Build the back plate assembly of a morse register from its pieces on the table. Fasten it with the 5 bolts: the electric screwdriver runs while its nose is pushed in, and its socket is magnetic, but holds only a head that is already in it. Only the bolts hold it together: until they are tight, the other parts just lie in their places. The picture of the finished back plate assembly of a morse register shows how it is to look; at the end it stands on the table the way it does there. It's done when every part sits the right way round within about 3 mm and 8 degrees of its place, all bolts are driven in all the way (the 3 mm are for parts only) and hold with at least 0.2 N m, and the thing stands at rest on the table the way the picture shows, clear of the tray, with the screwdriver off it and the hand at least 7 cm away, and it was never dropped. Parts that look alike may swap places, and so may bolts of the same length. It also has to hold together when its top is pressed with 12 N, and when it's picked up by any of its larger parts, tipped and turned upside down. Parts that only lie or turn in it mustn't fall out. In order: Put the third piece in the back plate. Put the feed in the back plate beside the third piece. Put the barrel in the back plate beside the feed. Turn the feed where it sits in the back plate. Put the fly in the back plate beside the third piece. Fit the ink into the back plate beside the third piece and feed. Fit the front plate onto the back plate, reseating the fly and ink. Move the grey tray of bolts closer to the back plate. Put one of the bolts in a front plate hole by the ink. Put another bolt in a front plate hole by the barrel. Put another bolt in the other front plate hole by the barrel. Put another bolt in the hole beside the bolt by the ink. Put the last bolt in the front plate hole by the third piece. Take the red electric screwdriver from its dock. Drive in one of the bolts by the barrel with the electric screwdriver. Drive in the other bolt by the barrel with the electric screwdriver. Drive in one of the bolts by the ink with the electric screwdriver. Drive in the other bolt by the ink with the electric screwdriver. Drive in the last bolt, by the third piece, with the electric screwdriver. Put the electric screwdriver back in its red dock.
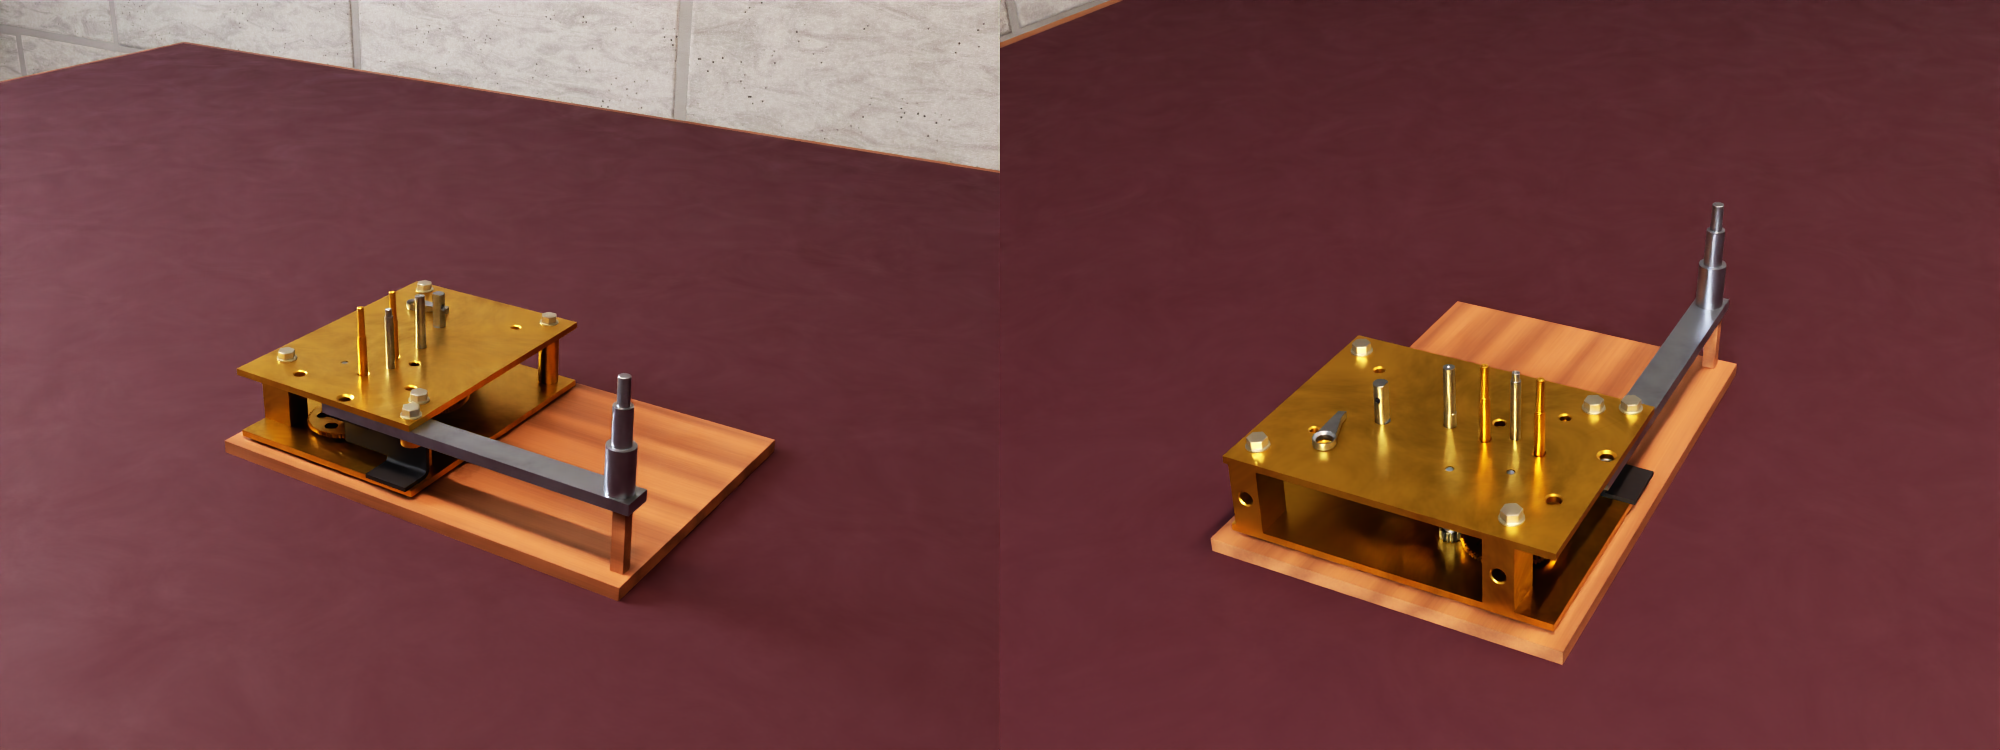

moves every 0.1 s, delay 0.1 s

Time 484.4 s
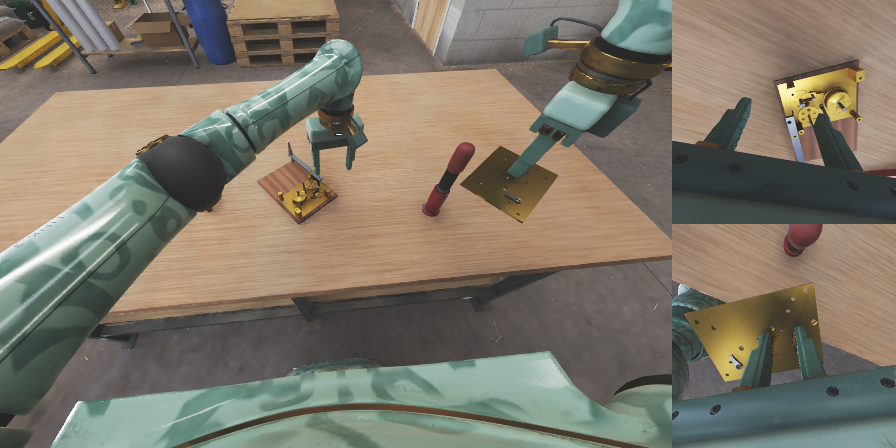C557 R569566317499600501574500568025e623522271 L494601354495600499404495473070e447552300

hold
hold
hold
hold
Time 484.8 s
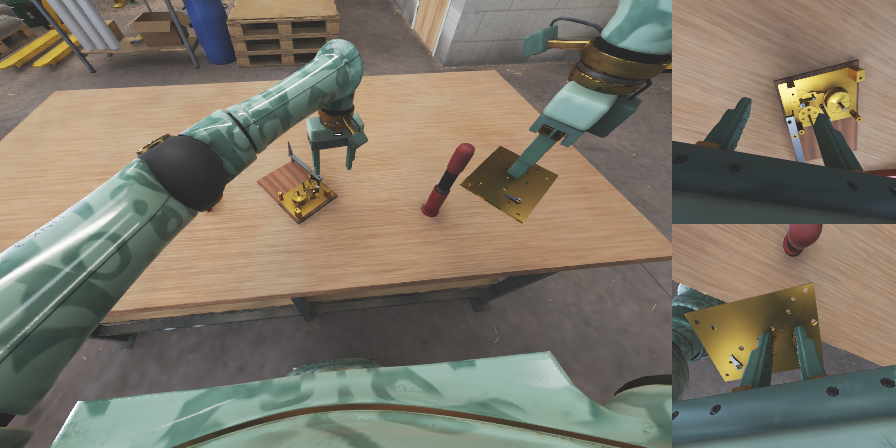C557 R570565317500600501574500568025e624522271 L494601354495600499404495473070e449551300

hold
hold
hold
hold
hold
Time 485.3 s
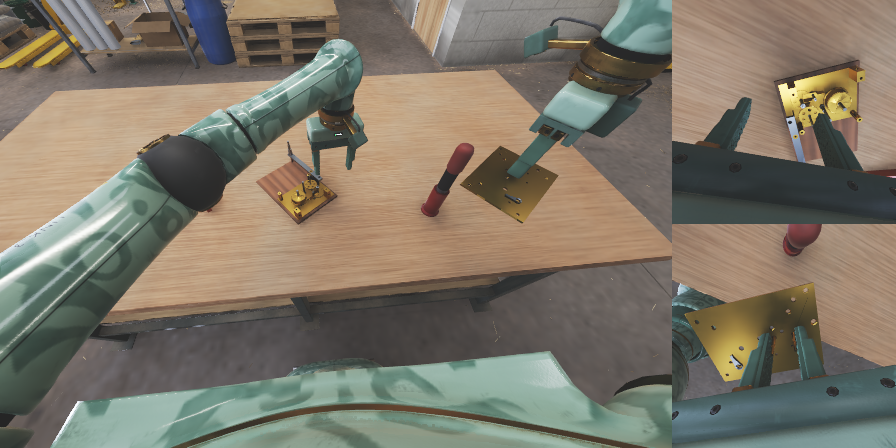C557 R570565317500600501574500568025e624522271 L494601354495600499404495473070e449551300

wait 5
L500499499500500500460
L499499500500497500460
L497499500500493500460
L494499501501485499480
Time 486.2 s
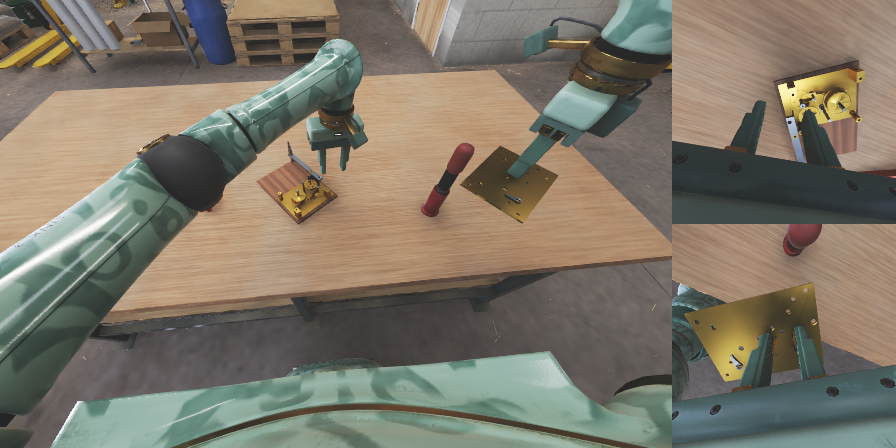C557 R570565317500600501574500568025e624522271 L494601354495600499404495472030e449551300

L491498502501477499500
L488498503501469499500
L486498504501462499500
L485498505501459499500
